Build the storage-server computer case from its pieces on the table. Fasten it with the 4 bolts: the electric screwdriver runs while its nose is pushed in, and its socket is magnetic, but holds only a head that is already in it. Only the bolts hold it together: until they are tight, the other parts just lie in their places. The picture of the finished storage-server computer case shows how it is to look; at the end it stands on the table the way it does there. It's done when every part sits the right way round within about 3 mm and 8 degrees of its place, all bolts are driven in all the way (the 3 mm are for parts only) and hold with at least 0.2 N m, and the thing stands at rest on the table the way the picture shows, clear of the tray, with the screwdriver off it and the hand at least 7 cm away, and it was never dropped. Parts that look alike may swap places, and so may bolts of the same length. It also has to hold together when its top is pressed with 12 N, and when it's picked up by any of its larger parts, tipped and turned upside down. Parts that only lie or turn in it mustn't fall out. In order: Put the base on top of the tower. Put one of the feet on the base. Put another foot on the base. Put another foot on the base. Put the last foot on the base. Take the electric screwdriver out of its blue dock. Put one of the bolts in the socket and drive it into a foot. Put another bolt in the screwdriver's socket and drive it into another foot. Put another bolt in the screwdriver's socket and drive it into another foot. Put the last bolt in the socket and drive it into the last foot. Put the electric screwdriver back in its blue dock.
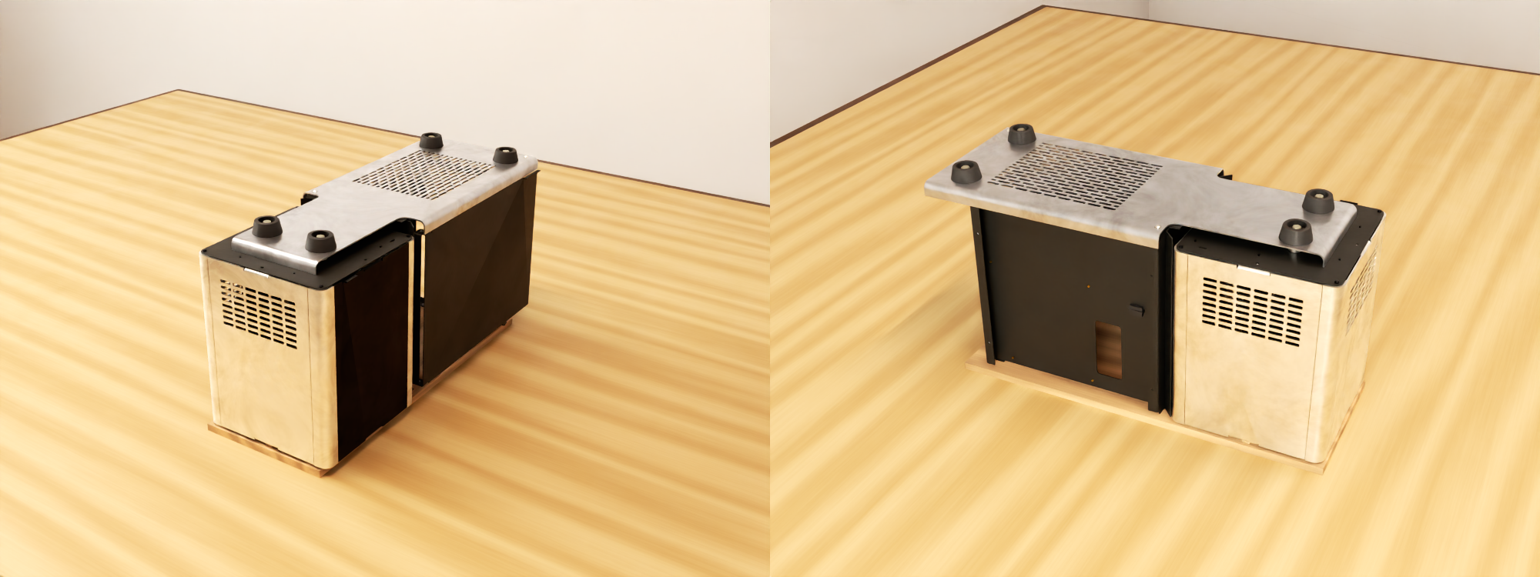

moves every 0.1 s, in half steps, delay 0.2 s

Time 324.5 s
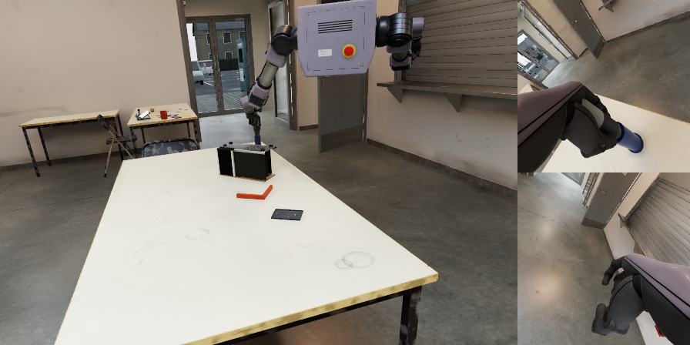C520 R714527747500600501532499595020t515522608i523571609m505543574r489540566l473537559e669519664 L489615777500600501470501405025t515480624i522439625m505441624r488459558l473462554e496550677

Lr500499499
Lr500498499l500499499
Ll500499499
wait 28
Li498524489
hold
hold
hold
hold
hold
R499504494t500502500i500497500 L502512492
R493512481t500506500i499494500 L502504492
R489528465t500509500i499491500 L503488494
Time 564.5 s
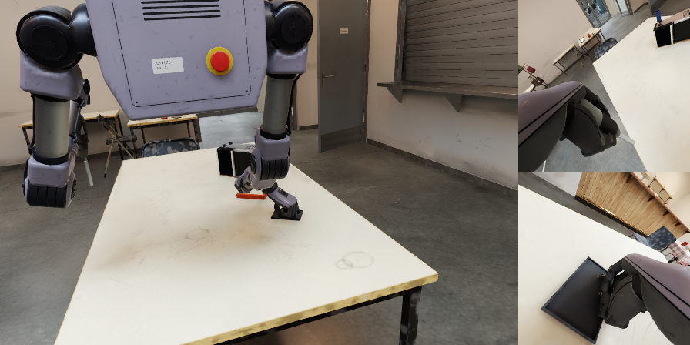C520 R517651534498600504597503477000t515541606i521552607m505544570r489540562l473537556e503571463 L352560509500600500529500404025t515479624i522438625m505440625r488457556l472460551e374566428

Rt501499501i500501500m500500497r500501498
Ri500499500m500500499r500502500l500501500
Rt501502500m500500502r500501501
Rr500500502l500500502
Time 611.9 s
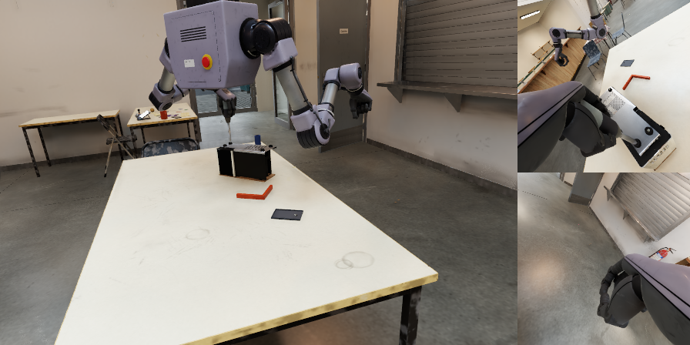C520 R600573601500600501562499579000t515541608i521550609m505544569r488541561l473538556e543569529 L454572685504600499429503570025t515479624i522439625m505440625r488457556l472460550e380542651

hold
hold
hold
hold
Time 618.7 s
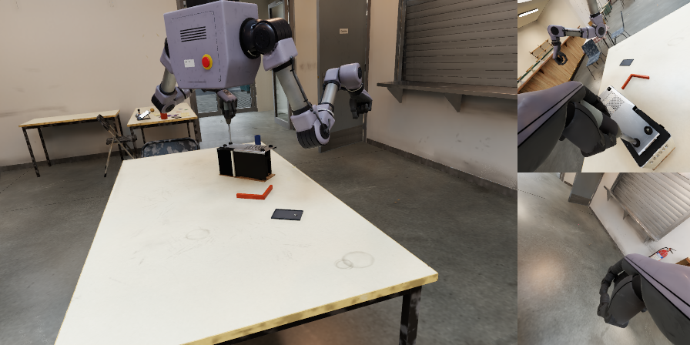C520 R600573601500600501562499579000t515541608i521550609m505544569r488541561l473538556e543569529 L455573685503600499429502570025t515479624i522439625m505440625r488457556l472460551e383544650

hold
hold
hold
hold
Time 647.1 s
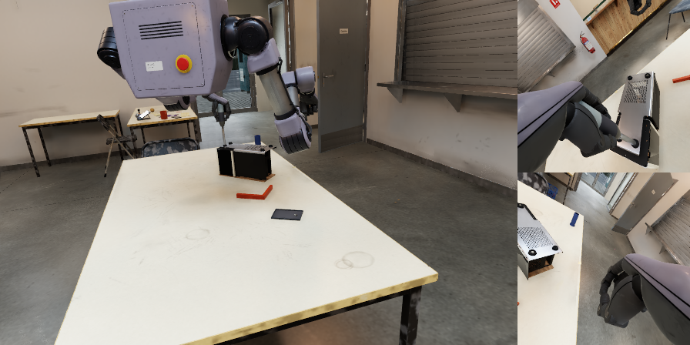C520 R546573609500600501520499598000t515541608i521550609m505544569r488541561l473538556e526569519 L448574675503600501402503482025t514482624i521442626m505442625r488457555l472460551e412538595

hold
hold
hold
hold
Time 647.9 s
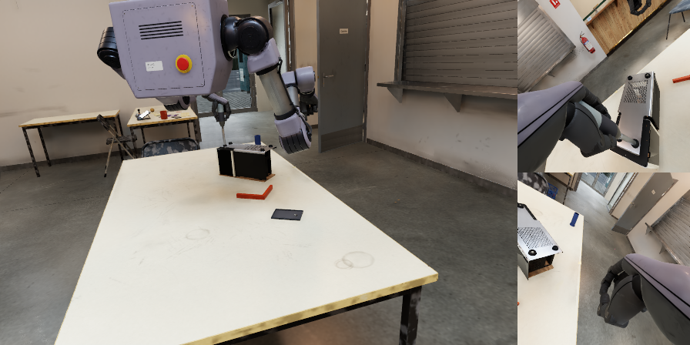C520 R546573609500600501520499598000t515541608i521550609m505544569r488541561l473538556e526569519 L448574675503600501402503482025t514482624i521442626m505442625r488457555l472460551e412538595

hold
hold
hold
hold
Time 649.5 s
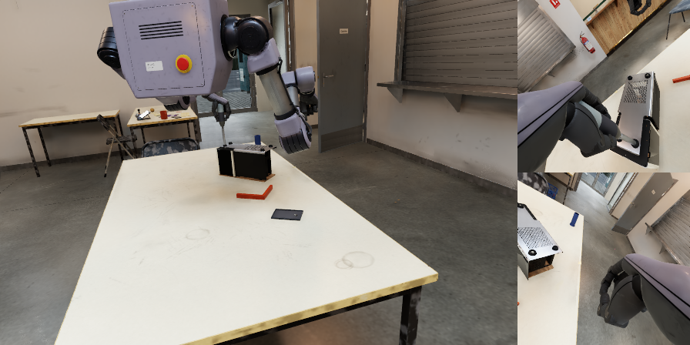C520 R546573609500600501520499598000t515541608i521550609m505544569r488541561l473538556e526569519 L448574675503600501402503482025t514482624i521442626m505442625r488457555l472460551e412538595

hold
hold
hold
hold
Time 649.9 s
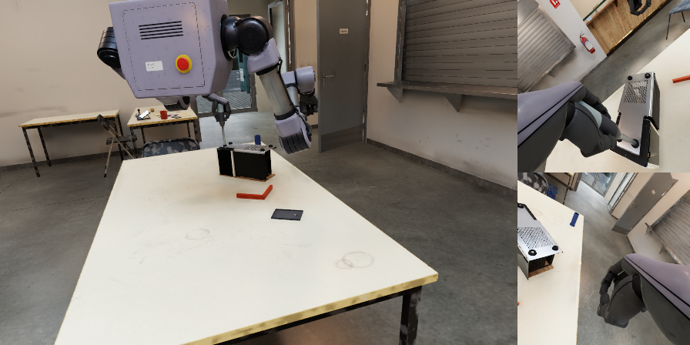C520 R546573609500600501520499598000t515541608i521550609m505544569r488541561l473538556e526569519 L448574675503600501402503482025t514482624i521442626m505442625r488457555l472460551e412538595

hold
hold
hold
hold
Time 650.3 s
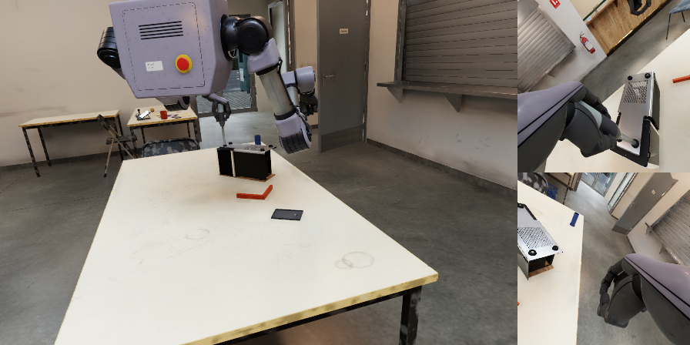C520 R546573609500600501520499598000t515541608i521550609m505544569r488541561l473538556e526569519 L448574675503600501402503482025t514482624i521442626m505442625r488457555l472460551e412538595

hold
hold
L498500501
L497500502
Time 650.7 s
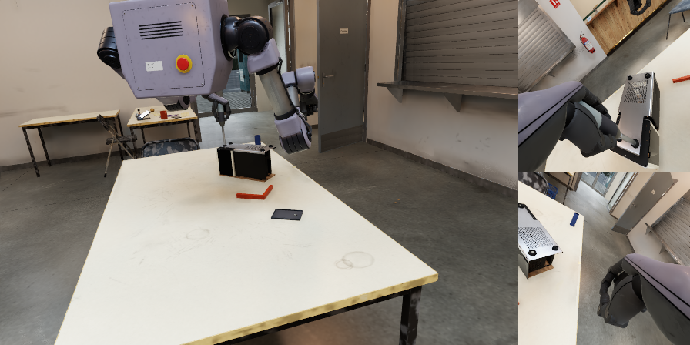C520 R546573609500600501520499598000t515541608i521550609m505544569r488541561l473538556e526569519 L448574675503600501402503482025t514482624i521442626m505442625r488457555l472460551e412538595

L496500500
L498500497
L500498496
L502498496
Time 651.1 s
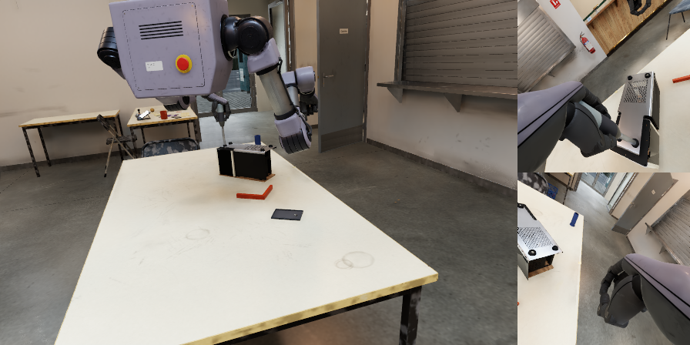C520 R546573609500600501520499598000t515541608i521550609m505544569r488541561l473538556e526569519 L448575675503600501402503482025t515481624i521441626m505442625r488457555l472460551e412538595

L503500498
L504500500
L504500502
L502500503t507454481i498524488
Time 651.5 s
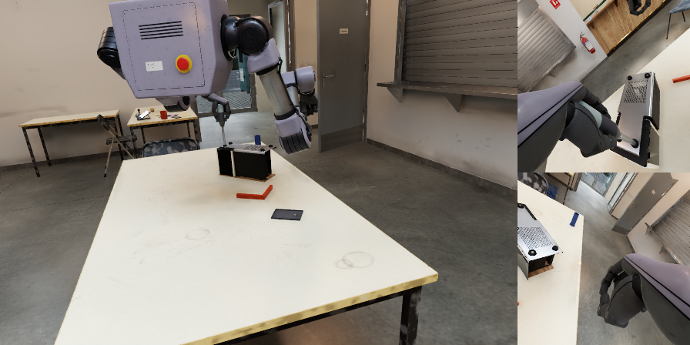C520 R546573609500600501520499598000t515541608i521550609m505544569r488541561l473538556e526569519 L448575675503600502402503482025t514482624i521442626m505442625r488457555l472460551e412539594

L500500504
L498500504
L494498501
L495498499
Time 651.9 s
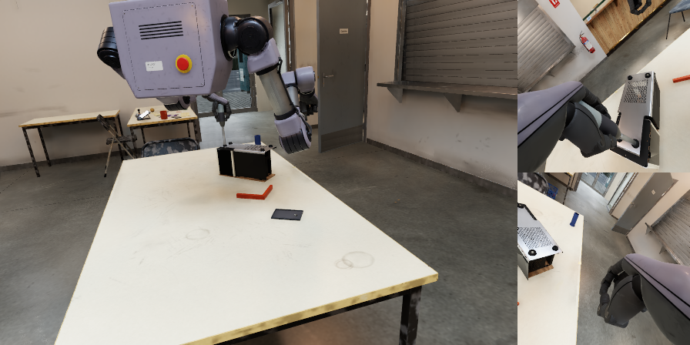C520 R546573609500600501520499598000t515541608i521550609m505544569r488541561l473538556e526569519 L449575676503600501402503482025t515482624i521442626m505442625r488457555l472460551e413537595

L496498498
L498498497
L500498496
L501500495
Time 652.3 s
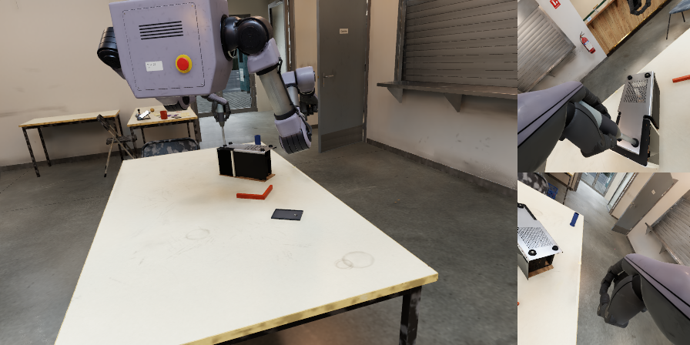C520 R546573609500600501520499598000t515541608i521550609m505544569r488541561l473538556e526569519 L448575675503600502402503482025t515481624i521441626m505442625r488457555l472460551e412538595

L505500497
L504502500
L504500502
L501500502
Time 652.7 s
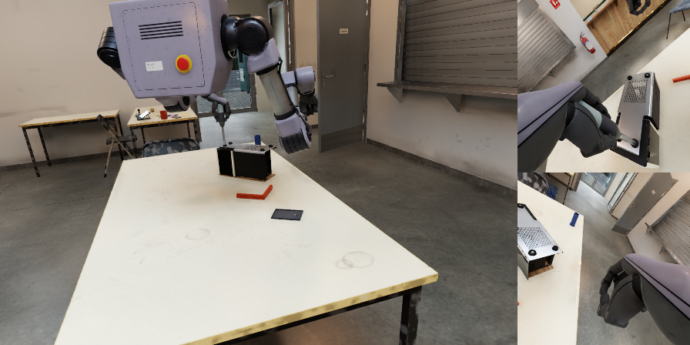C520 R546573609500600501520499598000t515541608i521550609m505544569r488541561l473538556e526569519 L448575675503600502402503482025t515481624i521441626m505442625r488457555l472460551e412539594

hold
L497500499t506454481
hold
hold
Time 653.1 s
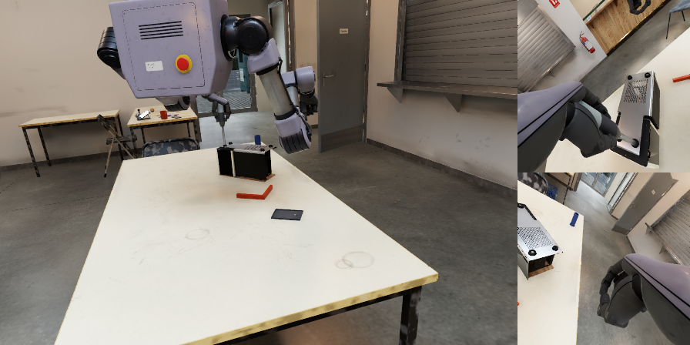C520 R546573609500600501520499598000t515541608i521550609m505544569r488541561l473538556e526569519 L448575675503600502402503482025t515481624i521441626m505442625r488457555l472460551e413538595

L500500500
hold
hold
hold
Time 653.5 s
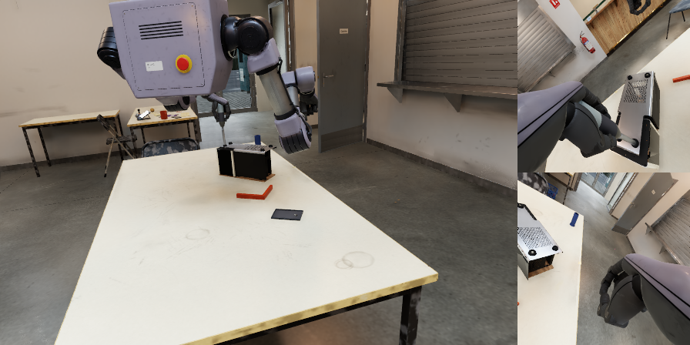C520 R546573609500600501520499598000t515541608i521550609m505544569r488541561l473538556e526569519 L448575675503600502402503482025t515481624i521441626m505442625r488457555l472460551e412538595

hold
hold
hold
hold
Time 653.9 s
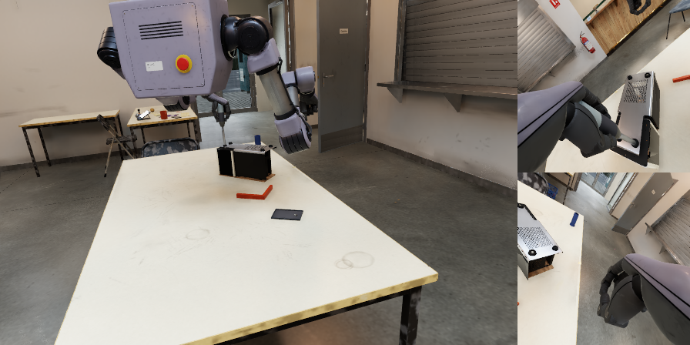C520 R546573609500600501520499598000t515541608i521550609m505544569r488541561l473538556e526569519 L448575675503600502402503482025t515481624i521441626m505442625r488457555l472460551e412538595

hold
hold
hold
hold
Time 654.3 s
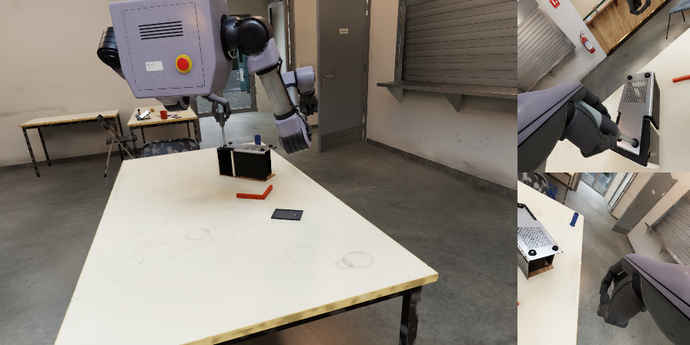C520 R546573609500600501520499598000t515541608i521550609m505544569r488541561l473538556e526569519 L448575675503600502402503482025t515481624i521441626m505442625r488457555l472460551e412538595

hold
hold
hold
hold
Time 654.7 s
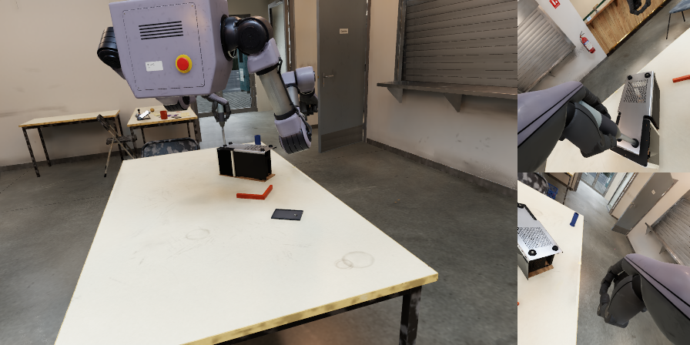C520 R546573609500600501520499598000t515541608i521550609m505544569r488541561l473538556e526569519 L448575675503600502402503482025t515481624i521441626m505442625r488457555l472460551e412538595

hold
hold
hold
hold
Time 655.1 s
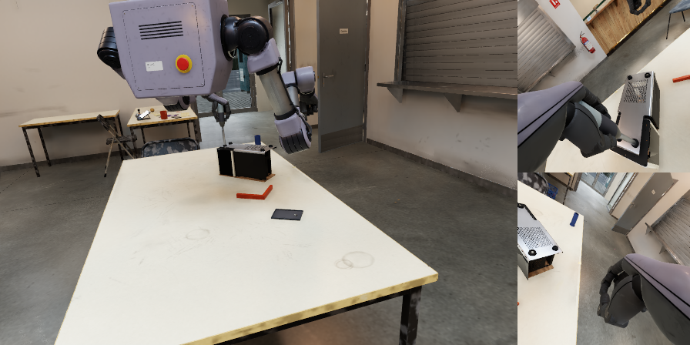C520 R546573609500600501520499598000t515541608i521550609m505544569r488541561l473538556e526569519 L448575675503600502402503482025t515481624i521441626m505442625r488457555l472460551e412538595

hold
hold
hold
hold
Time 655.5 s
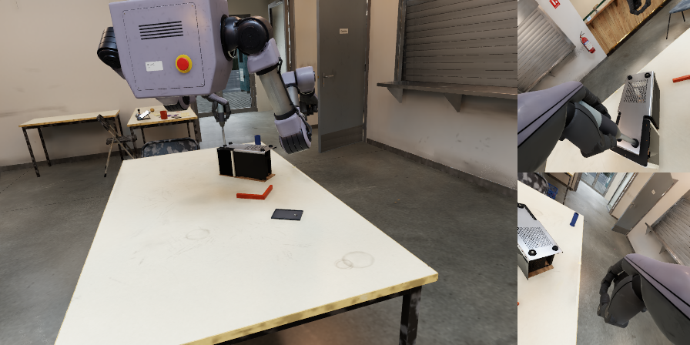C520 R546573609500600501520499598000t515541608i521550609m505544569r488541561l473538556e526569519 L448575675503600502402503482025t515481624i521441626m505442625r488457555l472460551e412538595

hold
hold
hold
hold
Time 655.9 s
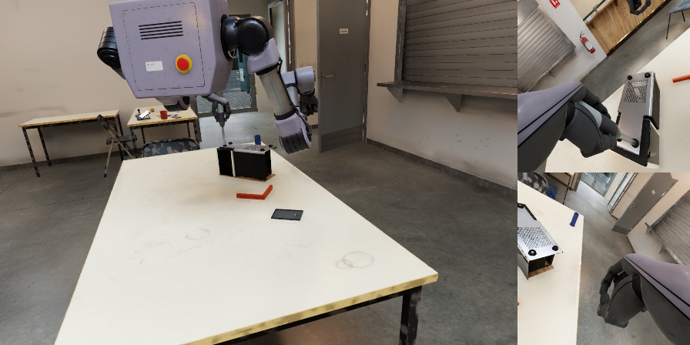C520 R546573609500600501520499598000t515541608i521550609m505544569r488541561l473538556e526569519 L448575675503600502402503482025t515481624i521441626m505442625r488457555l472460551e412538595

hold
hold
hold
hold
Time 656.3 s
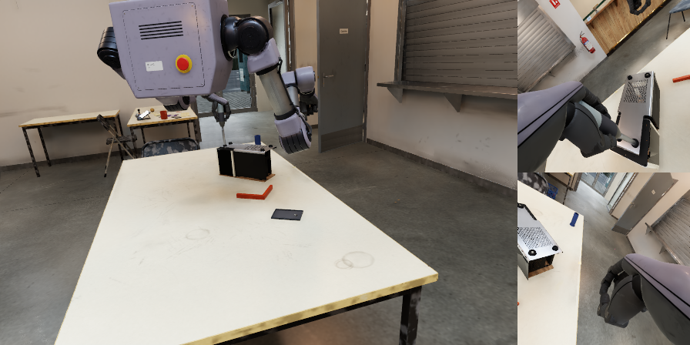C520 R546573609500600501520499598000t515541608i521550609m505544569r488541561l473538556e526569519 L448575675503600502402503482025t515481624i521441626m505442625r488457555l472460551e412538595

hold
L500502500
L500506500
L500512500
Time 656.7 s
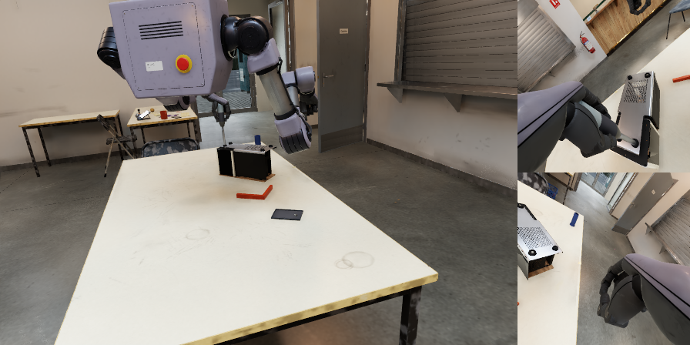C520 R546573609500600501520499598000t515541608i521550609m505544569r488541561l473538556e526569519 L448575675503600502402503482025t515481624i521441626m505442625r488457555l472460551e412538595

L499514498t506454482
L499512498
L501512497
L501512497
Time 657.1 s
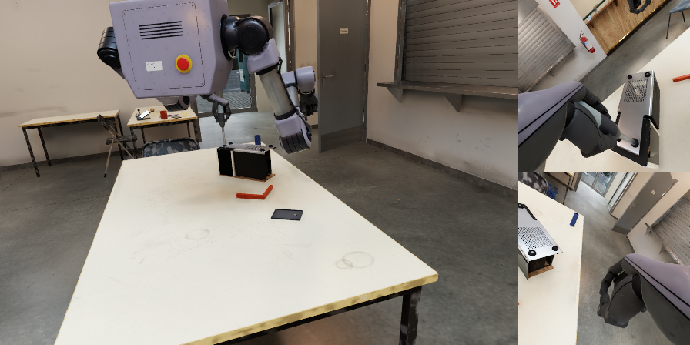C520 R546573609500600501520499598000t515541608i521550609m505544569r488541561l473538556e526569519 L448576676503600502402503482025t515481624i521441626m505442625r488457555l472460551e412538595

L500514496t504454482
L499516494t501454481m500515492
L499516494
L500516496m500516492
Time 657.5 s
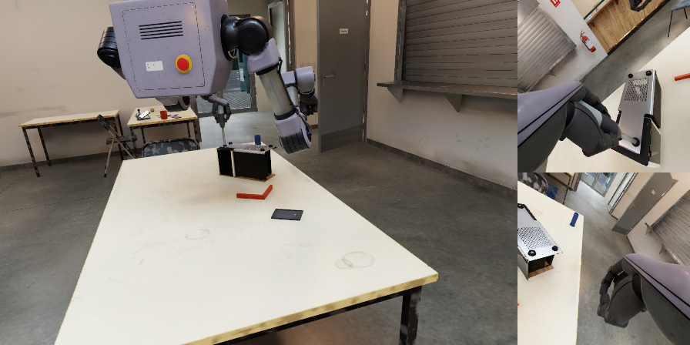C520 R546573609500600501520499598000t515541608i521550609m505544569r488541561l473538556e526569519 L448576676503600503402503481025t517481625i521441626m505443625r488457555l472460551e412539594

Lt502455482
L499518494
L499518494
Li498524489
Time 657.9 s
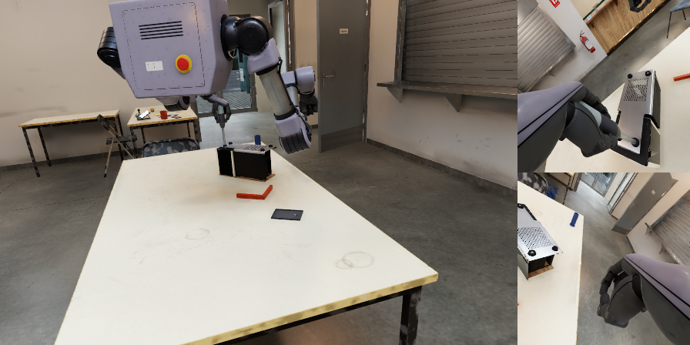C520 R546573609500600501520499598000t515541608i521550609m505544569r488541561l473538556e526569519 L448576676503600502402503482025t516481624i521441626m505442625r488457555l472460551e412538595

hold
hold
hold
hold
